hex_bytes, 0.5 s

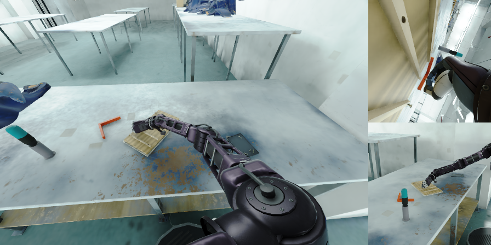R -275 537 512, -54 47 70, -78 3 -62, 0, tips 14 33 90, 16 44 92, 5 36 60, -8 34 54, -18 33 48. Base. Head -34 44. Camera 580, 0 70 71, 100 0 0

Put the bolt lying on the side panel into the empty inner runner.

84B80D828800800800FF6800800800800800800800800800800800800800800800800800800800800
